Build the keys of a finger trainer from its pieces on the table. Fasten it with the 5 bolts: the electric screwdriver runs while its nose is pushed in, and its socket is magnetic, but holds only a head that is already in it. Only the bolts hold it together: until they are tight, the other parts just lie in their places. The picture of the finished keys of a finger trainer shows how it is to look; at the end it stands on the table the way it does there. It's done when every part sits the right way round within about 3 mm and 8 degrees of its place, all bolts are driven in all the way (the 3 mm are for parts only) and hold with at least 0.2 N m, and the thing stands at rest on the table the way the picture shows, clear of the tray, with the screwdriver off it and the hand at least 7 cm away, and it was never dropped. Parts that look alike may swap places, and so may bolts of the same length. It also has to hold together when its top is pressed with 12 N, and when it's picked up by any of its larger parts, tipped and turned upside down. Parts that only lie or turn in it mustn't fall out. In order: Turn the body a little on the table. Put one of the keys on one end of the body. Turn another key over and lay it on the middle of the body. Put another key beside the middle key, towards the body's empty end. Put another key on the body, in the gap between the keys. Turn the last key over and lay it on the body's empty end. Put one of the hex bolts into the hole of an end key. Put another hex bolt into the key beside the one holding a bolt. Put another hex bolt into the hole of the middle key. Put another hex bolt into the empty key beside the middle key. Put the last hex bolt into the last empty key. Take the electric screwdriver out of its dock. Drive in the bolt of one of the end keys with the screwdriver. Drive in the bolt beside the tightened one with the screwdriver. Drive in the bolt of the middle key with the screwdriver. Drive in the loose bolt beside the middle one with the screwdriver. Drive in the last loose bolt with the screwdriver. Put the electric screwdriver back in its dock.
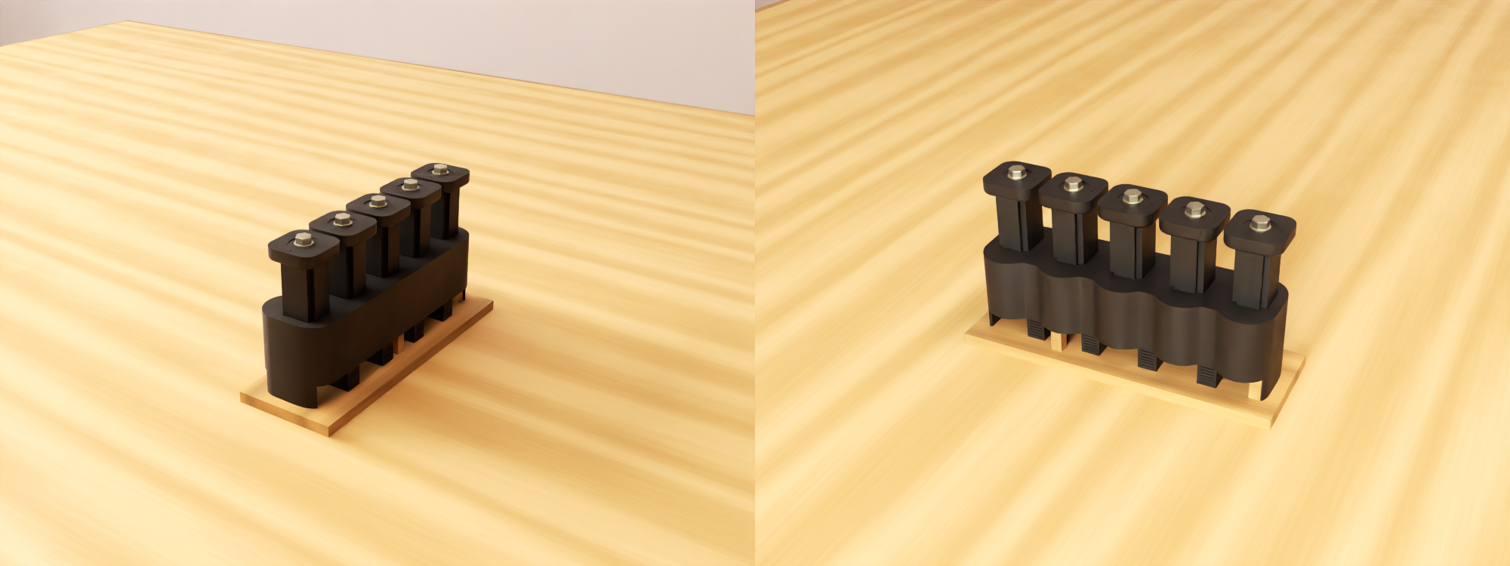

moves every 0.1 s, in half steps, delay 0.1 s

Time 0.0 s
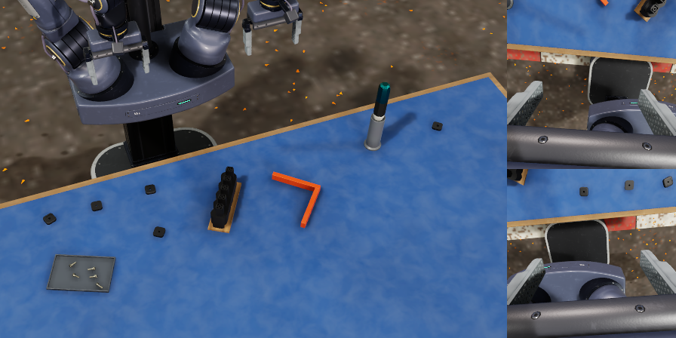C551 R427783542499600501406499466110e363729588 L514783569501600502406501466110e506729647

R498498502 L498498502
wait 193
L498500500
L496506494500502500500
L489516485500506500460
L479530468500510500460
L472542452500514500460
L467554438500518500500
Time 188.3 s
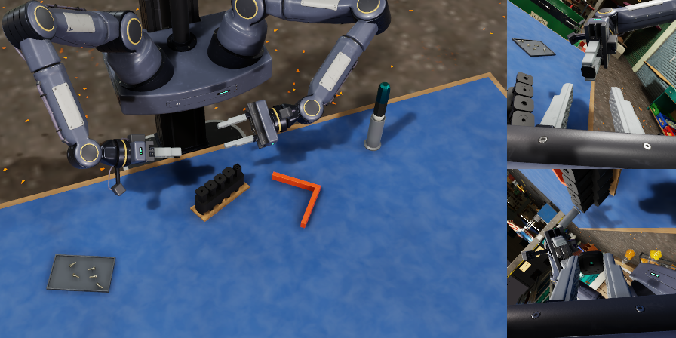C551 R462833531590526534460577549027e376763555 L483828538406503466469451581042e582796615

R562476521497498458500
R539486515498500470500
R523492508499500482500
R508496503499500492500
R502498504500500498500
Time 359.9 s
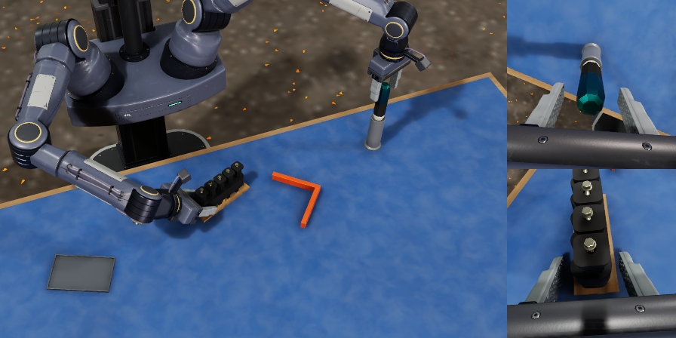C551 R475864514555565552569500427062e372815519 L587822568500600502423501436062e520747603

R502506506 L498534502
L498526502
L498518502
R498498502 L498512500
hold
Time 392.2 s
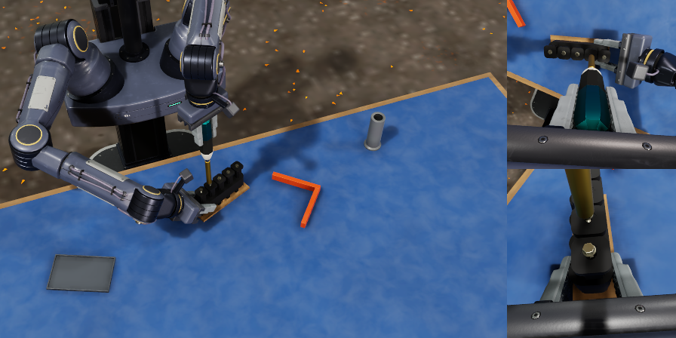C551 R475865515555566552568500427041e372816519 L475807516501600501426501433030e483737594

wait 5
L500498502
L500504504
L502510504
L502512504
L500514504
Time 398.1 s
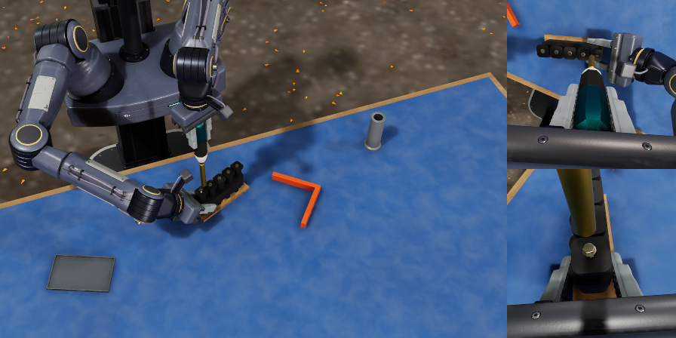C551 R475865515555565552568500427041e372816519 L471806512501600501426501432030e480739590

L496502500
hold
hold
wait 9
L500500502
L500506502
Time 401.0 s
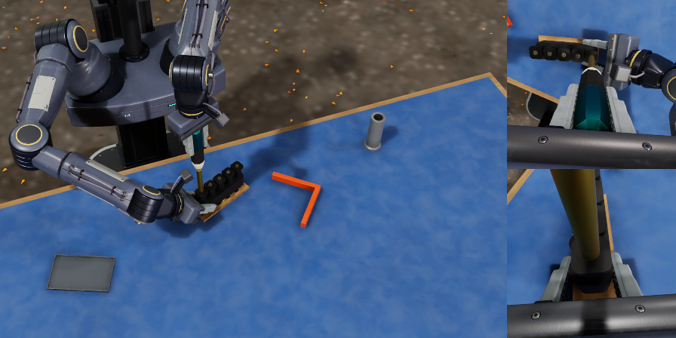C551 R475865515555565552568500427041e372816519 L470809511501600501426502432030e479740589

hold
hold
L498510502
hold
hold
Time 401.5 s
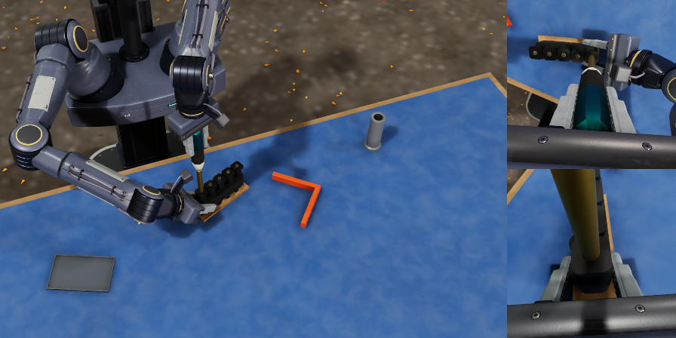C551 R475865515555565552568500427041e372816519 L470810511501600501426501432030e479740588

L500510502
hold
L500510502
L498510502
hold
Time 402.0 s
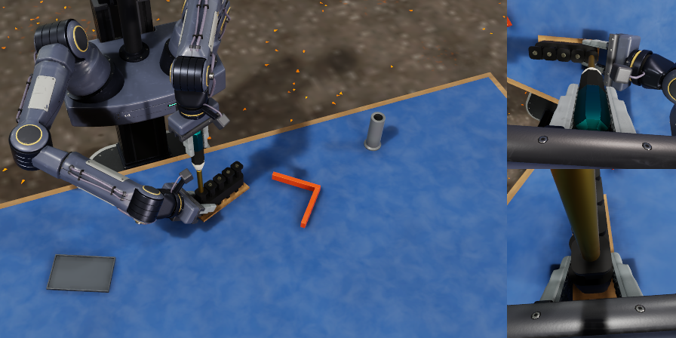C551 R475865515555565552568500427041e372816519 L470810511501600501426501432030e479740588

L498510502
hold
L500510502
hold
L498510502
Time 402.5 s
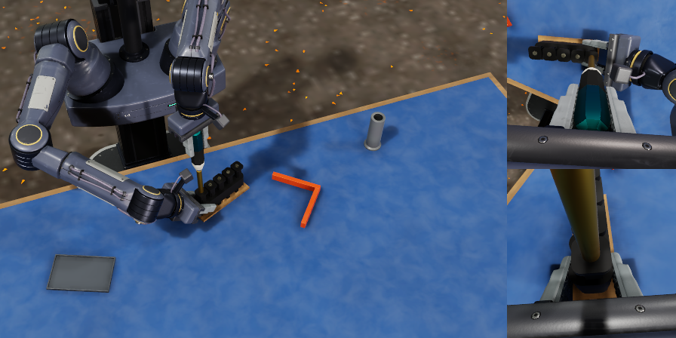C551 R475865515555565552568500427041e372816519 L470810511501600501426501432030e479740588

L498512502
hold
L498510502
hold
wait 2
L500512502
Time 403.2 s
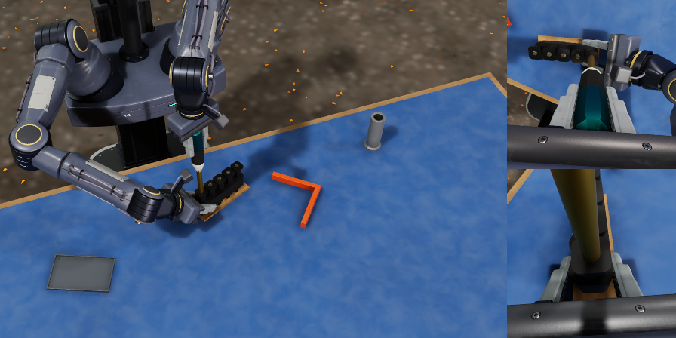C551 R475865515555565551568500427041e372816519 L470810511501600501426502432030e479740588

hold
hold
hold
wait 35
L498508502
L498502502
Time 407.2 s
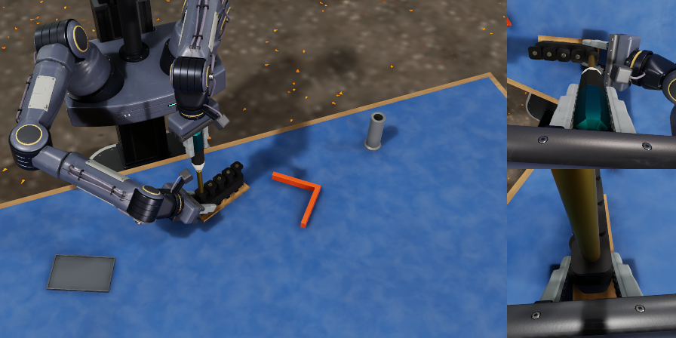C551 R475865515555566552568500427041e372816519 L470810511501600501426501432029e479740588

L500490502
L500476502
R500500502500498500521 L500468504
L505462510
L515470517
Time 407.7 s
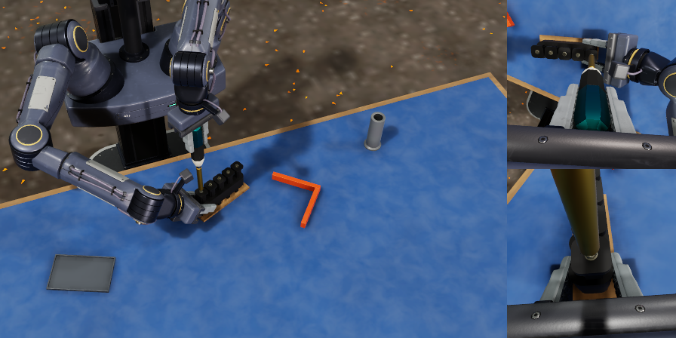C551 R475865515555566552569500427041e372816519 L470805511501600501426501432029e479740589

L538472525
L561472535
R500498502 L580478546
L592486549
L600492550
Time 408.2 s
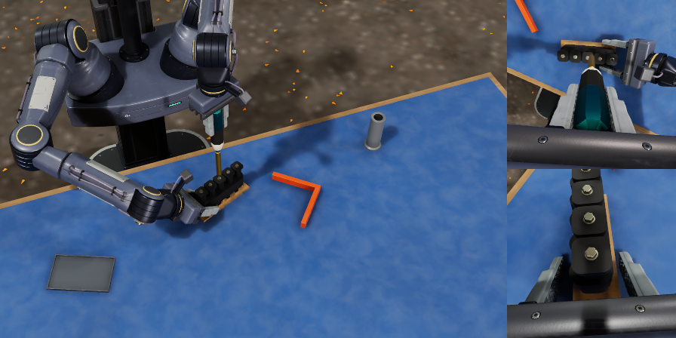C551 R475865515555565552569500428062e372816519 L487799520500600501426501433029e487735599

L602494550
L600494550
R498498500 L599492552
R494492496 L599494552
R485484489 L601494552
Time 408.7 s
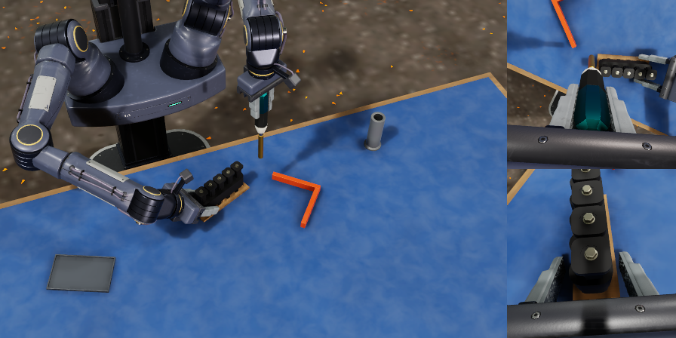C551 R475865514555565552569500428062e372816519 L510799531500600501426501433029e495733608

R474470478 L596494550
R465458469 L594494551
R459444463 L598494550
R457436463 L596494548
R461426465 L598494548
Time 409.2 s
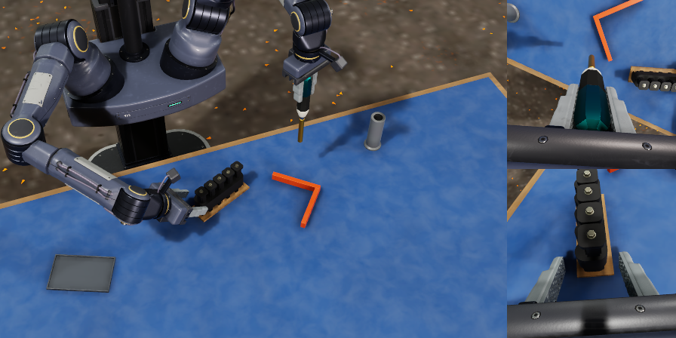C551 R466853506555566552569500427062e368809519 L539798545500600501426501433029e503733615

R468422473 L596494548
R474416480 L598492550
R476418482 L598492550
R483432487 L596492548
R485446489 L598494550
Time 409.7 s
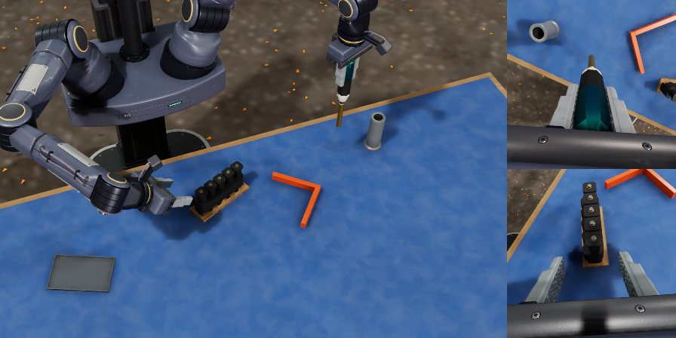C551 R460833500555566552569500427062e366798520 L564797558500600502426501433029e511737615

R490464497 L598494550
R494478498 L592496547
R498490500 L575500540
R498496500 L557506532
L530512518
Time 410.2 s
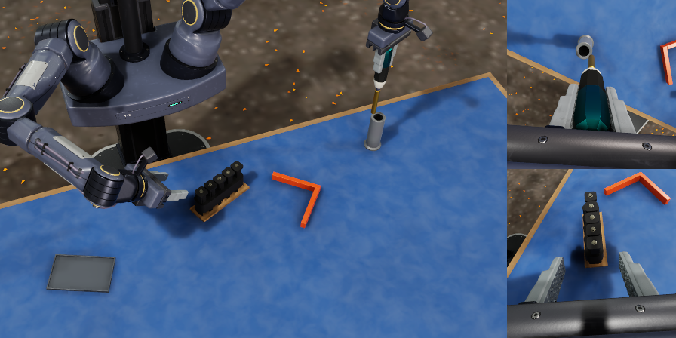C551 R459828499555566552569500427062e366795521 L585797568499600502426501432029e520743612

L511512507
hold
hold
L496496502
hold
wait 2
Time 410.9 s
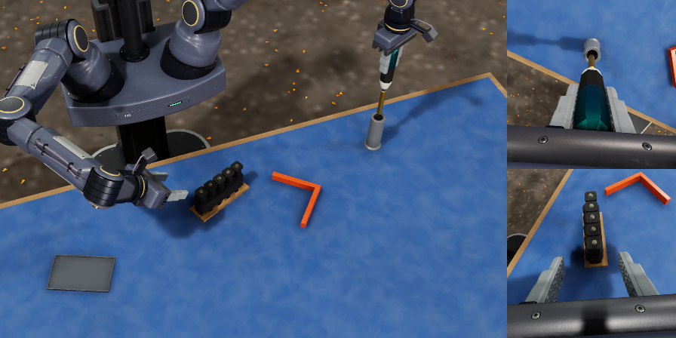C551 R459828499555566552569500427062e366795521 L587799569500600502426501432029e522745612

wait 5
L498506500
L498522498
L498546498
L498564500
L498578500
L496578502
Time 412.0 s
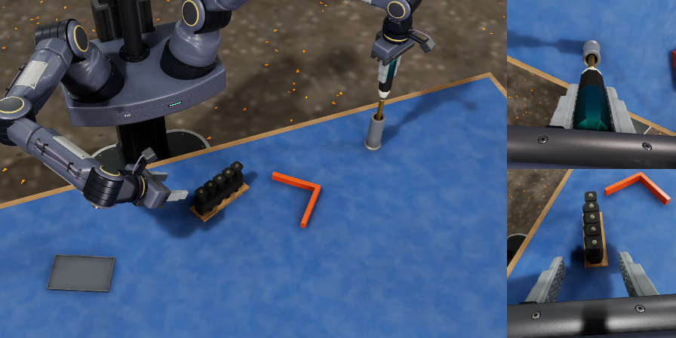C551 R459828499555566552569500427062e366795521 L587809568500600502426501432029e522746612

L496570502
R498498502 L496558502
L498538500
L498524502
L498510502
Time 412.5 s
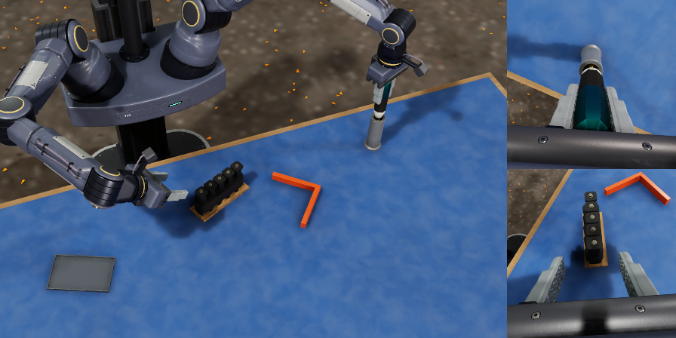C551 R459828499555566552569500427062e366795521 L587827568500600501426501433029e524748610

hold
hold
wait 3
L498498500
L498500500
L498502500
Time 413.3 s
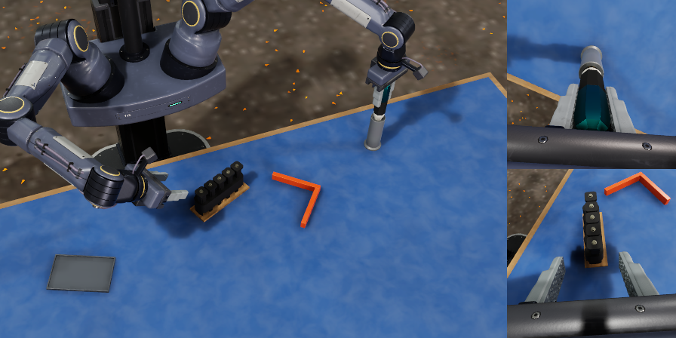C551 R459828499555566552569500427062e366795521 L587828568500600502426501433029e525748610

L498502502
L498502502
L498502502
L496502500
L498496502
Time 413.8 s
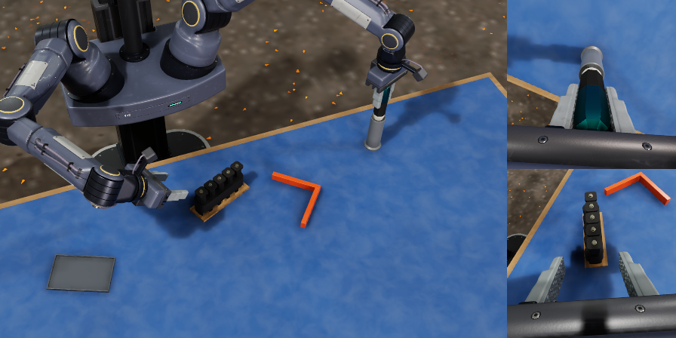C551 R459828499555566552569500427062e366795521 L587829569500600502426501433029e525748610

L498496500
hold
hold
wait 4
L496498500500500500532
hold
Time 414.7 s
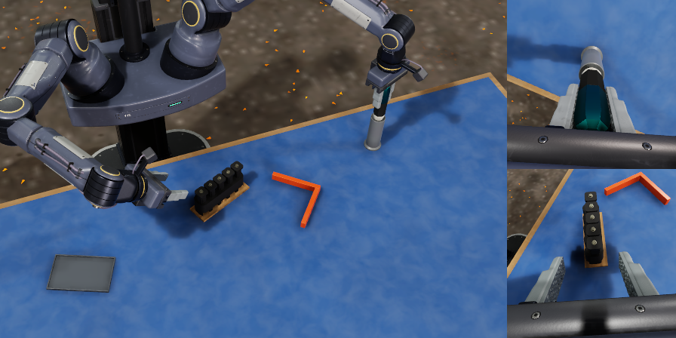C551 R459828499555566552569500427062e366795521 L587829568500600502426501433029e525749610

hold
hold
L498498502
hold
hold
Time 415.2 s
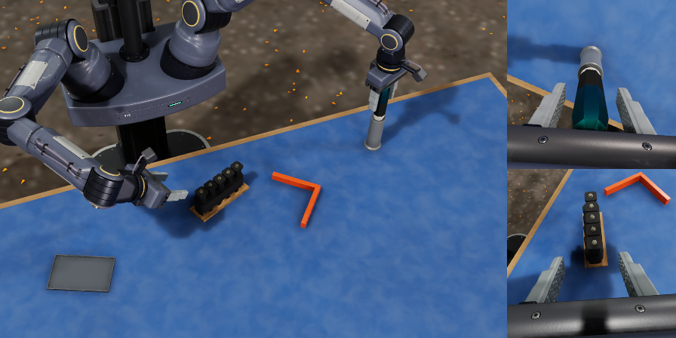C551 R459828499555566552569500427062e366795521 L587829568500600502426501433062e525749610

hold
L498496502
L498488502
L498474502
L498456500
L498440502
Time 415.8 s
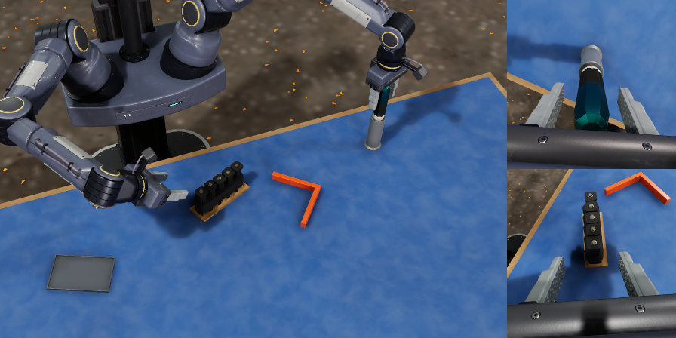C551 R459828499555566552569500427062e366795521 L587826568500600502426501433061e524748610

L498426502
L498424502
L498432500
L500446500
L498466502
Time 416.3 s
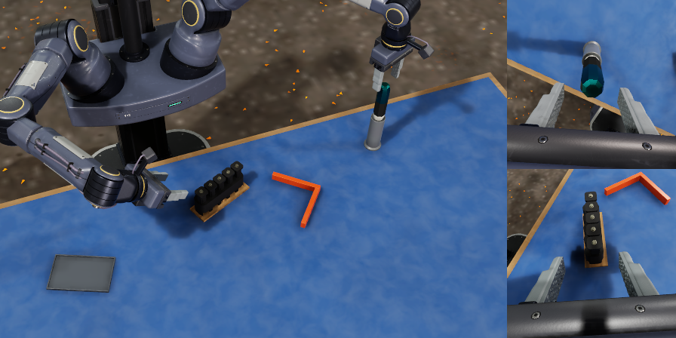C551 R459828499555566552569500427062e366795521 L587810568500600502426501432061e523746612

L498478502
hold
hold
hold
hold
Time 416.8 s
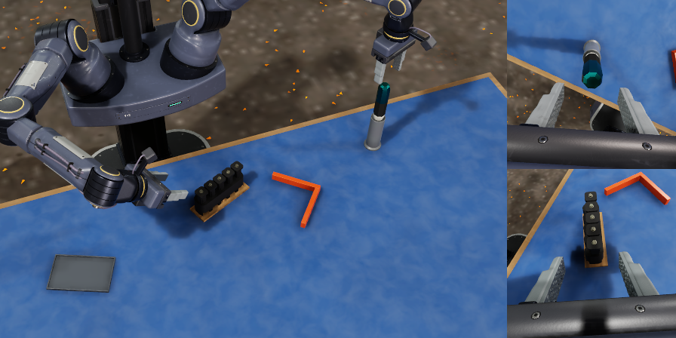C551 R459828499555566552569500427062e366795521 L587805568500600502426501432061e523746612

hold
hold
hold
hold
hold
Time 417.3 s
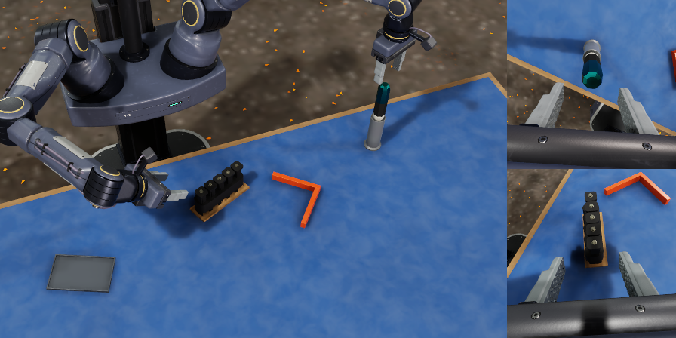C551 R459828499555566552569500427062e366795521 L588805568500600502426501432061e523746611

hold
hold
hold
hold
hold
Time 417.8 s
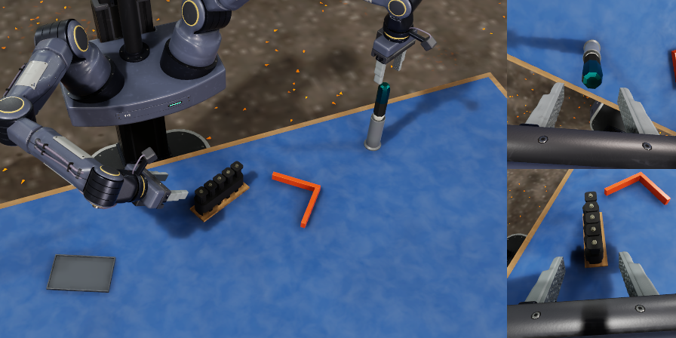C551 R459828499555566552569500427062e366795521 L588805568500600502426501432061e523746611

done
